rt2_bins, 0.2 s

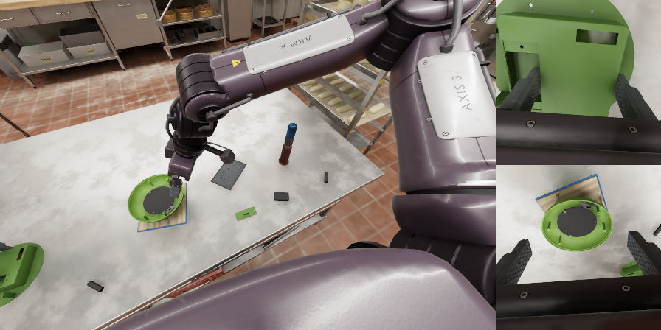R 444 58 261, 16 34 -93, -91 42 0, 110. L 453 671 35, -1 0 -100, 100 1 -1, 80. Base. Head -18 53. Camera 126 -20 672, 57 -19 -80, -31 -95 0

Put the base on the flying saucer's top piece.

0 128 128 128 128 128 128 0 128 128 131 128 128 128 92 128 128 128 128 128
